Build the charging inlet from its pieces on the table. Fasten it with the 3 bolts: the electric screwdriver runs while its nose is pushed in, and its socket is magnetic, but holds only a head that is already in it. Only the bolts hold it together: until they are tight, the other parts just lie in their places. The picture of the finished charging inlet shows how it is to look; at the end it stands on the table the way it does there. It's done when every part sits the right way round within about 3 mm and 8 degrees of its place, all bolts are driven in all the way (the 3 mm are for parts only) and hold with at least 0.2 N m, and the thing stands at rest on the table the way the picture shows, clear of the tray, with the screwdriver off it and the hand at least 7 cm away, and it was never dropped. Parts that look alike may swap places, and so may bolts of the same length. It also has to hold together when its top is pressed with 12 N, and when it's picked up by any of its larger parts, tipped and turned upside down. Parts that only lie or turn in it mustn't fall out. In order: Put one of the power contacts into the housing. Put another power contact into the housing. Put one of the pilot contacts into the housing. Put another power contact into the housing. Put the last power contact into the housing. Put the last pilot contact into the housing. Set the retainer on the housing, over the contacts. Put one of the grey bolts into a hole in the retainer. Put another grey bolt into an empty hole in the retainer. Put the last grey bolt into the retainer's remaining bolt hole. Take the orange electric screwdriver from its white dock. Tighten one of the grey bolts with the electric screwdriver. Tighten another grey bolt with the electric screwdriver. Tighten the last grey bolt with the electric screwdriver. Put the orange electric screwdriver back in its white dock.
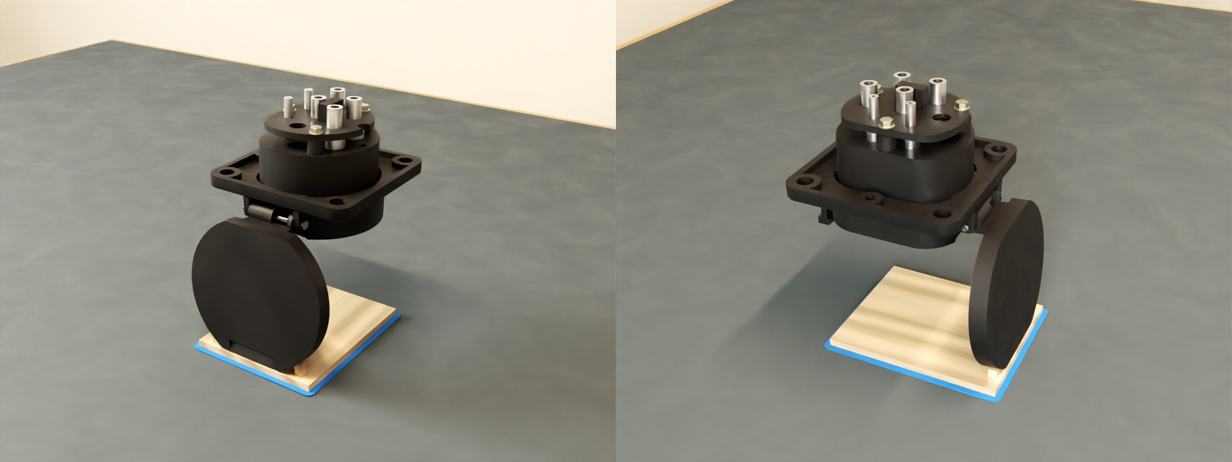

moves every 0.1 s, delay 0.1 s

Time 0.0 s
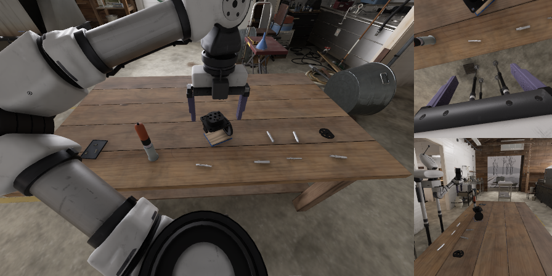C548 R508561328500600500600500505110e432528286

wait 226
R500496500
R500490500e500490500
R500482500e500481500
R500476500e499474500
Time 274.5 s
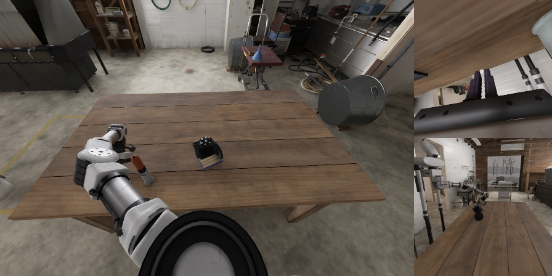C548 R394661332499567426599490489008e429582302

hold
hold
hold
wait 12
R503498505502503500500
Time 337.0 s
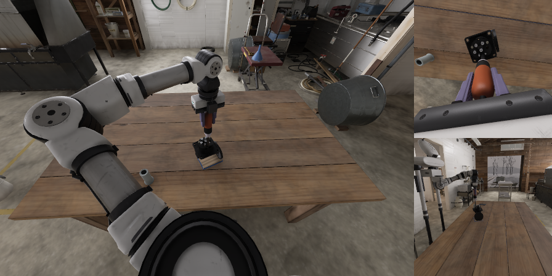C548 R503598363500600500592500539034e434545304

R500507500
hold
hold
hold
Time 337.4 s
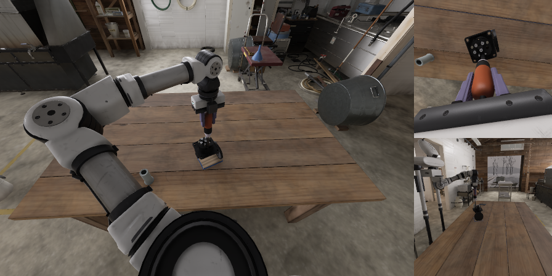C548 R503598363500600501592500539034e434545304

hold
hold
hold
hold
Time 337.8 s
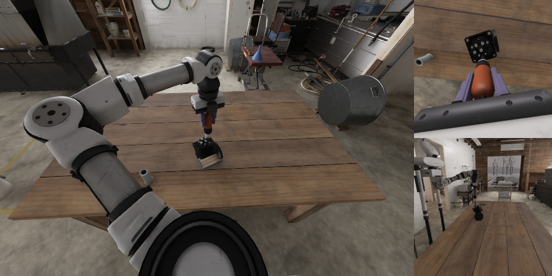C548 R503599363500600500592500539034e434545304

hold
hold
hold
hold
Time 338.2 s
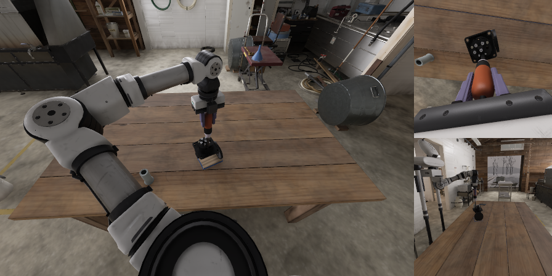C548 R503599363500600500592500539034e434545304

hold
hold
hold
hold
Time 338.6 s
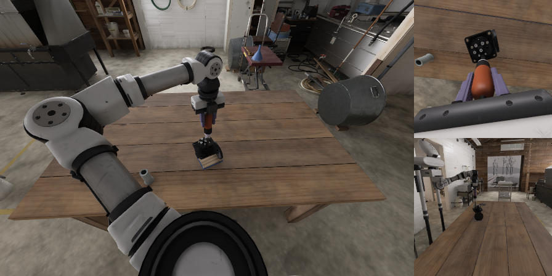C548 R503599363500600500592500539034e434545304

hold
hold
hold
hold
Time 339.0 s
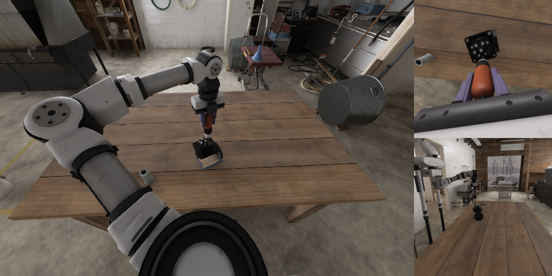C548 R503599363500600500592500539034e434545304

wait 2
R499499500
R499493500
R500488500
R500483501
R501478506
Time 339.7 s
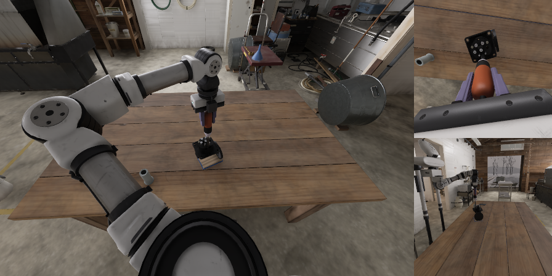C548 R503596362501600500592500539034e435543303

R502480514
R503487522
R503494525
R503497522
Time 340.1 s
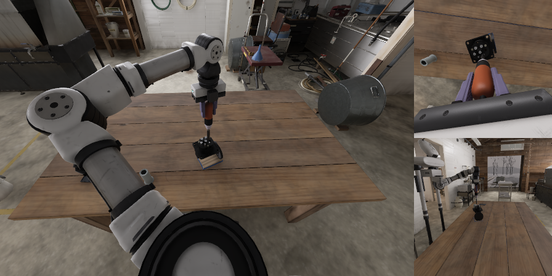C548 R503589369500600500592500539034e439542308

R503497516
R502498509501500501500
hold
hold
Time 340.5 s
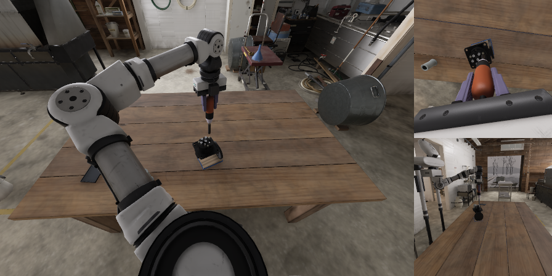C548 R504589375500600500592500539034e442542310

hold
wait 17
R500500500
R500506500499500499500
R500513500
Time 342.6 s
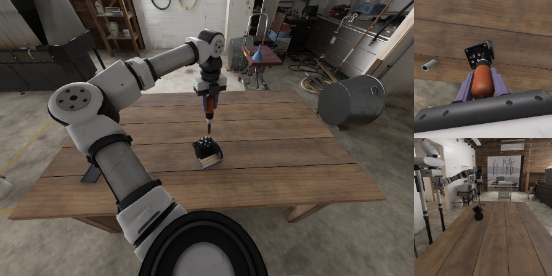C548 R504589375500600500592500539034e442542311

R500515500
R500513499
R500508499
R500504500
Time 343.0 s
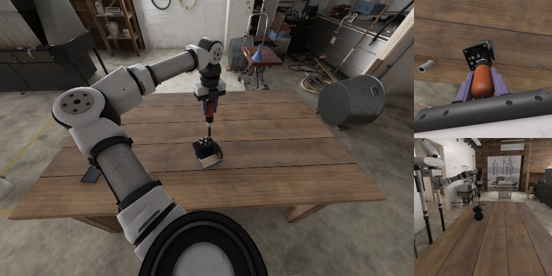C548 R504595375500600500592500539034e441545311

R500501500
R500501500
R500502500
R500503500
R500504500
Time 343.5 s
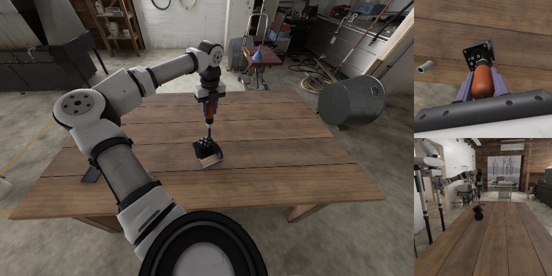C548 R504596375500600500592500539034e441546311

R500505500
R500506500
R501506500
R500505500
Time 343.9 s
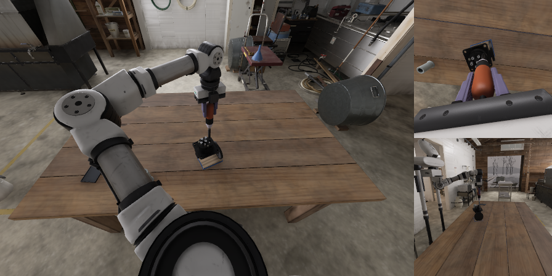C548 R504597375500600500592500539034e441546311

hold
R500505500
hold
R500505500
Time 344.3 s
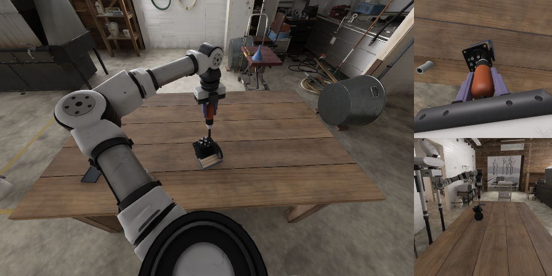C548 R504598375500600500592500539034e441546311

R500505499
R501506499
hold
hold
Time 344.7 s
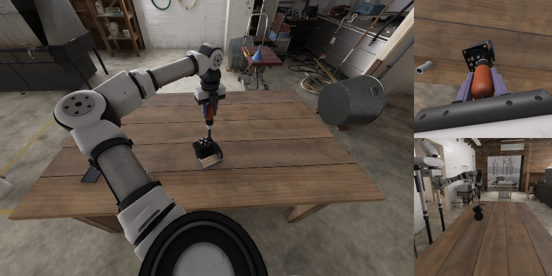C548 R504598375500600500592500539034e441546312

R500506500
hold
hold
R500506500
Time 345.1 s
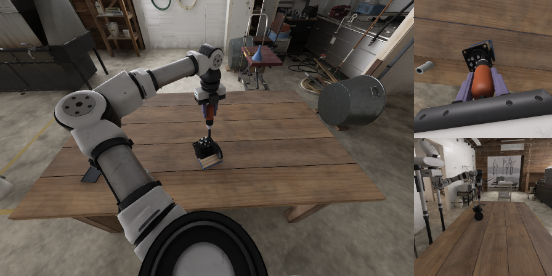C548 R504598375500600500592500539034e441547311

hold
hold
hold
hold
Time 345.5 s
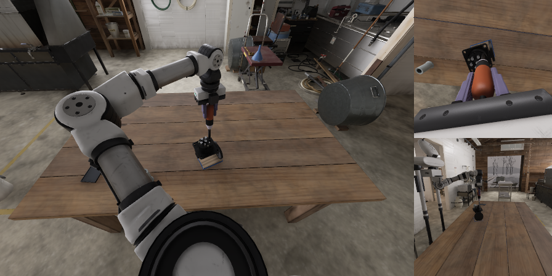C548 R504598375500600500592500539034e441547311

hold
hold
R501505500
hold
